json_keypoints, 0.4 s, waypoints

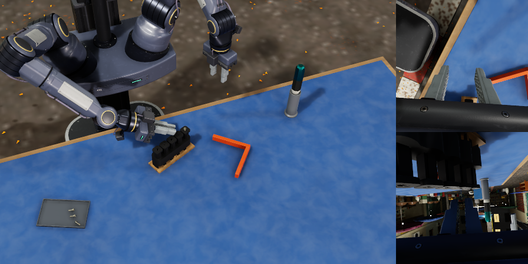R 498 88 115, 18 88 -44, -98 21 2, 8. L 371 300 172, 0 0 -100, 91 41 0, 38. Base. Camera 1579 -242 1469, -59 23 -77, 35 94 1
{"right": {"points": [476.2, -18.0, 167.9, 511.5, 84.8, 115.3, 484.0, 90.7, 115.7]}, "left": {"points": [371.8, 299.1, 292.4, 397.7, 311.4, 172.3, 345.0, 287.7, 172.5]}, "base": [0.0, 0.0, 0.000]}

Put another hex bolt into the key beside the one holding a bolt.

{"right": {"points": [479.5, 0.7, 164.5, 511.3, 104.3, 111.9, 491.7, 108.6, 112.4]}, "left": {"points": [371.4, 299.0, 292.2, 397.8, 311.6, 172.3, 345.1, 288.0, 172.1]}, "base": [0.0, 0.1, 0.000]}
